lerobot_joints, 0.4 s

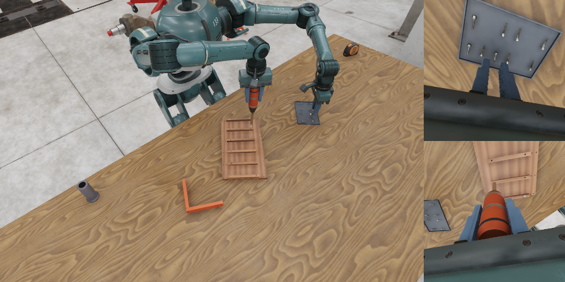R joints 117 12 -108 98 -64 76 -66, 399 10 197, 0 0 -100, -57 -82 0, 36. L joints 87 50 -101 87 -91 77 -93, 508 296 40, 0 0 -100, -77 64 0, 17. Torso joints 319. Base. Camera 920 -545 851, -54 36 -76, 62 78 -7
{"right_j1.pos": 117.4, "right_j2.pos": 11.7, "right_j3.pos": -107.8, "right_j4.pos": 98.1, "right_j5.pos": -64.1, "right_j6.pos": 76.2, "right_j7.pos": -66.1, "right_grip.pos": 33, "left_j1.pos": 86.8, "left_j2.pos": 50.1, "left_j3.pos": -101.0, "left_j4.pos": 86.5, "left_j5.pos": -91.2, "left_j6.pos": 76.5, "left_j7.pos": -92.8, "left_grip.pos": 15, "t1.pos": 319.3, "forward.pos": 0.0, "left.pos": 0.0, "turn_left.pos": 0.0}

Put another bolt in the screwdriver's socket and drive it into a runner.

{"right_j1.pos": 117.0, "right_j2.pos": 11.5, "right_j3.pos": -108.1, "right_j4.pos": 98.9, "right_j5.pos": -64.7, "right_j6.pos": 75.4, "right_j7.pos": -65.3, "right_grip.pos": 0, "left_j1.pos": 86.8, "left_j2.pos": 50.1, "left_j3.pos": -101.0, "left_j4.pos": 86.6, "left_j5.pos": -91.2, "left_j6.pos": 76.5, "left_j7.pos": -92.8, "left_grip.pos": 15, "t1.pos": 319.4, "forward.pos": 0.1, "left.pos": 0.1, "turn_left.pos": 0.0}
